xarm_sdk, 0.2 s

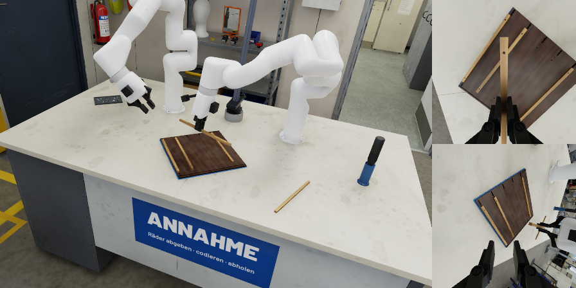R 449 -259 200, -17 62 -76, -20 74 64, 30. L 430 -23 162, 4 -15 -99, -99 15 -7, 8. Camera 1533 415 805, -81 -26 -52, -35 93 7
right.set_servo_cartesian([448.7, -259.4, 200.1, 139.9, -0.2, -165.0])
right.set_gripper_position(287)
left.set_servo_cartesian([430.4, -22.6, 162.1, -176.2, -8.0, -99.4])
left.set_gripper_position(77)

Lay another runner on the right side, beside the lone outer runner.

right.set_servo_cartesian([448.6, -259.5, 200.1, 139.9, -0.1, -164.9])
left.set_servo_cartesian([402.9, -21.3, 137.1, -176.4, -4.9, -111.4])
left.set_gripper_position(2)
